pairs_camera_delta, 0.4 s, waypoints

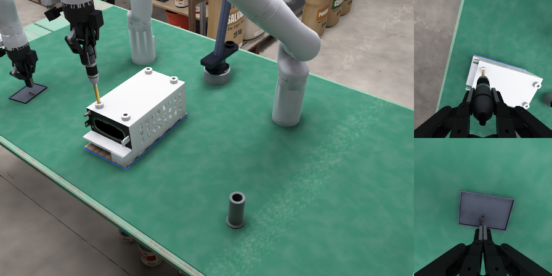R -630 -202 1405, 0 76 65, 25 -63 73, 0. L -316 -225 1055, -1 76 65, 29 -62 73, 29. Camera 826, 1 -76 -65

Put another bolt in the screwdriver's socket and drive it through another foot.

R: position x=+0 y=+0 z=+0 | L: position x=+1 y=+5 z=+4 rotation rx=-0.1 ry=+0.2 rz=-0.2 grip=-29
